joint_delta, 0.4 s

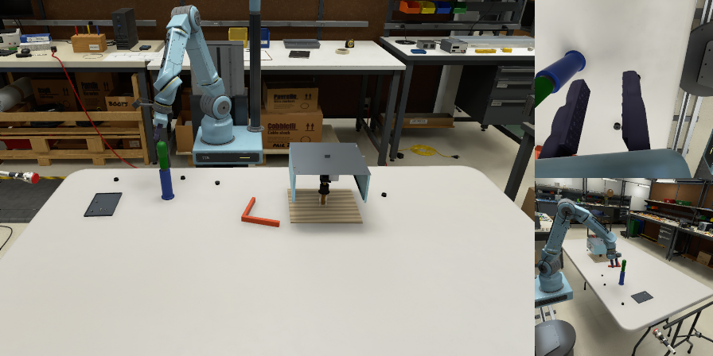R joints 50 15 36 117 -50 55 -108, 449 -193 208, 7 -31 -95, -98 -21 0, 31. Torso joints 431. Base. Camera 1882 163 811, -87 4 -49, 4 100 1

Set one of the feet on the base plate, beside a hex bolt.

R585594482453528485465504 T501
